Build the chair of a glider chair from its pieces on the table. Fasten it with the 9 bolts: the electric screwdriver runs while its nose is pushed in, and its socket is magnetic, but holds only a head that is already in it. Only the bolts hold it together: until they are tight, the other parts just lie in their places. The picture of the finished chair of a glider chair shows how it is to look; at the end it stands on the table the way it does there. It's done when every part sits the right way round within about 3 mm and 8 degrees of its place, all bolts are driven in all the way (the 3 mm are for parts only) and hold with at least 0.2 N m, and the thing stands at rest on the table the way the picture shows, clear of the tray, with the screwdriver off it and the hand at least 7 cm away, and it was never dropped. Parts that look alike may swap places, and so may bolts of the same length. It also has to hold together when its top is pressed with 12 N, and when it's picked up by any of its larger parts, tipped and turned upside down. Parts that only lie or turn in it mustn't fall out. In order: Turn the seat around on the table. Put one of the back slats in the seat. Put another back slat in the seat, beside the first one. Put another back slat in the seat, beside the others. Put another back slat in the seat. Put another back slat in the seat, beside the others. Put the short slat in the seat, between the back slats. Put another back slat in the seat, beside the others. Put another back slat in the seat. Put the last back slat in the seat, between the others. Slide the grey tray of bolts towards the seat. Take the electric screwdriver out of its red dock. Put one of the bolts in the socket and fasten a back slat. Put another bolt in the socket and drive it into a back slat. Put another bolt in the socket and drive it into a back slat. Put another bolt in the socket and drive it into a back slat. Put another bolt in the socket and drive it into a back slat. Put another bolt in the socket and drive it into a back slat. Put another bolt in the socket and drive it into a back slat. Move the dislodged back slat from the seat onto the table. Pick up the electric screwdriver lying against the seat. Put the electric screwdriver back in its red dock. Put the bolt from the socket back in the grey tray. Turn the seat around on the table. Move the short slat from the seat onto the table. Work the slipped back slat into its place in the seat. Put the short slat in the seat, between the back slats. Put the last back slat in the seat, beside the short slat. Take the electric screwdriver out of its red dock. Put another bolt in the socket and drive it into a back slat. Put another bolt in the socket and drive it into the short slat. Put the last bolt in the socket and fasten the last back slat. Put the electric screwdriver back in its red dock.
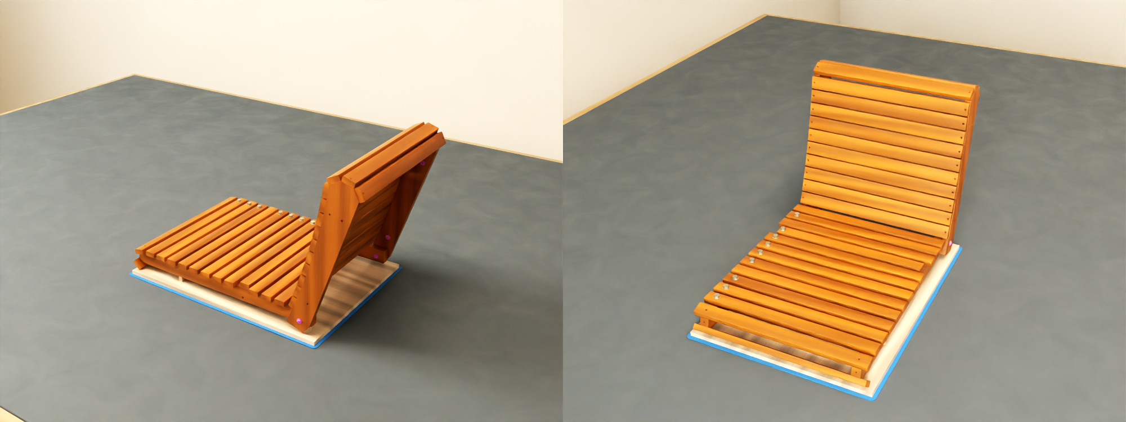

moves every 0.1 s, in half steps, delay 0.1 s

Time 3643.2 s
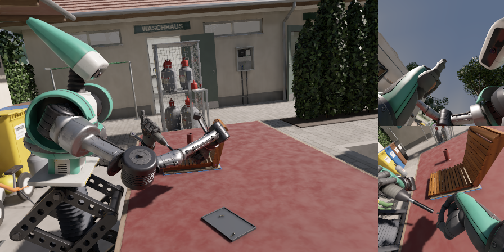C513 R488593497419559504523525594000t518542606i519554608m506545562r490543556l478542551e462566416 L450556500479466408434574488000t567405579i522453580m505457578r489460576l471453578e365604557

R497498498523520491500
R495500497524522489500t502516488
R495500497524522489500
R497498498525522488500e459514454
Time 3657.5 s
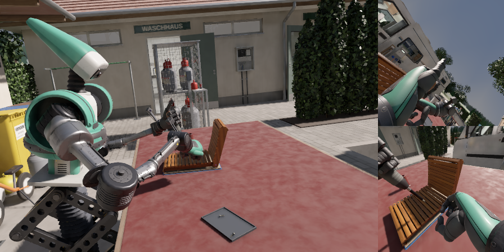C513 R493597520469576557588500548001t517536606i519558608m507544574r490541565l479539560e451572403 L477553537501479402408538491000t567406579i522454579m505458578r489461576l471455577e374595589

R510514554470518509500 L564498573512492529500
R510512550473516509500 L559498567511494527500
R506512545476514508500 L552502560511494524500
R505510539478514507500 L546506554510494521500
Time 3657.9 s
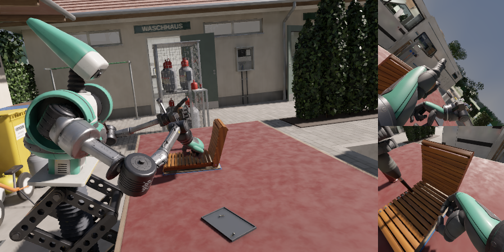C513 R496601530470584544593515535001t517536606i519558608m507544574r490541565l479539560e460571420 L490553551509487401402519489000t567405579i522454579m505458578r489461576l471455577e381584603

R504508534482512505500 L536512543509496515500
R506506530485510505500 L526520529508496513500
R505508525488508504500 L515526517
R502506518489506502500 L506526506
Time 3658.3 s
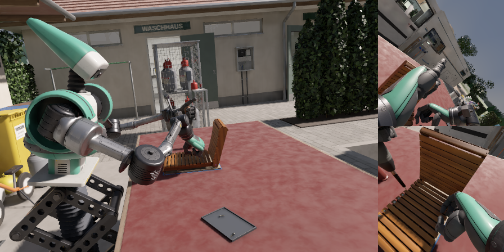C513 R497603537469588535594524524001t517536606i519558608m507544574r490541565l479539560e464570433 L498556561512494401401508487000t567405579i522454579m505458578r489461576l471455577e386577609

R500504512493504503500 L500516500502500501500
R498500506497502501500
hold
R498498499 L498498499
